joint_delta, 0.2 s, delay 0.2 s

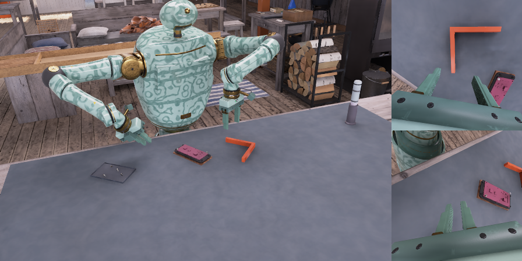R joints 17 96 -24 126 -74 64 -147, 358 -286 823, -6 63 -77, 58 65 49, 18. L joints 119 20 -106 104 -106 91 73, 485 52 864, -1 0 -100, 34 -94 0, 68. Torso joints 196. Base. Camera 1531 -666 1503, -78 41 -47, 48 87 -5

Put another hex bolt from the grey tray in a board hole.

R499658435528417362383500 L500500500500500500500501 B500500500
